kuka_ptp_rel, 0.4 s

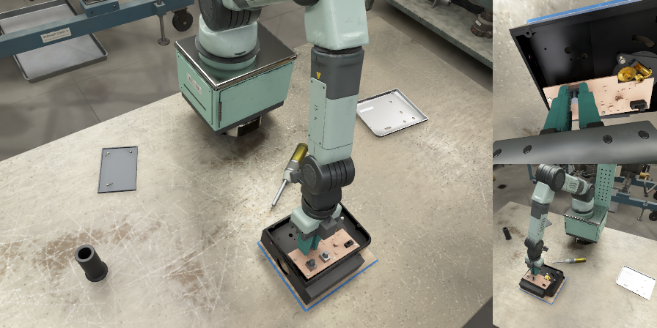R joints 7 49 -5 108 3 12 -10, 490 -133 88, 17 -8 -98, 4 100 -8, 15. Camera 662 -489 829, -46 40 -80, 57 82 8

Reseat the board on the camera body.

GRIP(0.1)
